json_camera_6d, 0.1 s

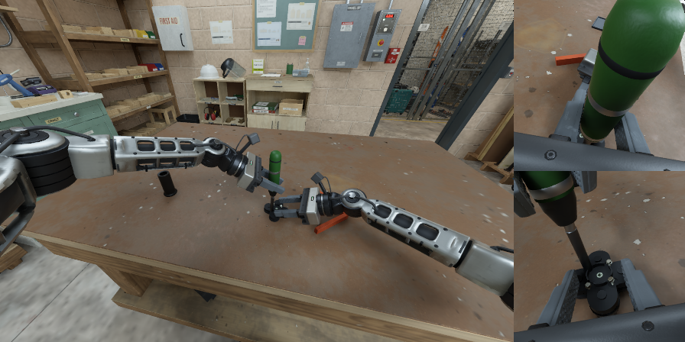R 77 115 555, -86 15 49, 34 -54 77, 50. L 65 40 496, 86 42 27, -3 58 -82, 32. Base. Camera 444, 0 -82 -57
{"right": {"position": [0.077, 0.115, 0.555], "rotation": [-0.376, -0.830, -0.413, 0.344, -0.539, 0.769], "gripper": 0.050}, "left": {"position": [0.065, 0.040, 0.496], "rotation": [0.502, -0.699, -0.509, -0.027, 0.576, -0.817], "gripper": 0.032}, "base": [0.000, 0.000, 0.000]}

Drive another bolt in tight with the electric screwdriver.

{"right": {"position": [0.078, 0.127, 0.562], "rotation": [-0.401, -0.825, -0.398, 0.341, -0.538, 0.771], "gripper": 0.050}, "left": {"position": [0.065, 0.042, 0.498], "rotation": [0.504, -0.700, -0.506, -0.030, 0.572, -0.820], "gripper": 0.021}, "base": [0.000, 0.000, 0.000]}
